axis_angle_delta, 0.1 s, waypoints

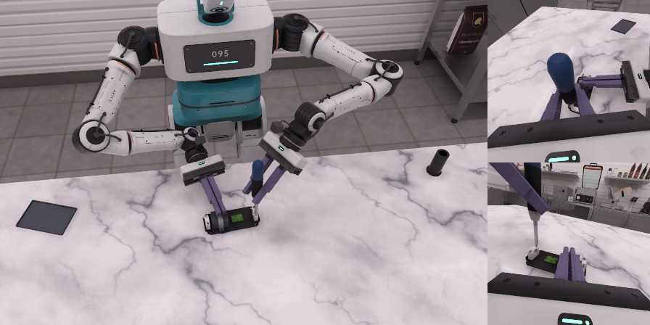R 472 -52 816, 94 25 -22, 26 -97 0, 4. L 498 36 906, 36 -63 -69, -87 -49 0, 30. Base. Camera 1164 -101 1821, -65 11 -76, 16 99 0

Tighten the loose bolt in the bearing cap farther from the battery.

right position: -0.1 -0.1 -0.4; rotation: -0.27 0.92 0.30 0.9; gripper: 0.7
left position: 0.0 0.0 0.2; rotation: 0.76 0.09 0.64 0.6; gripper: 0.0
base: 0.0 0.0 0.0
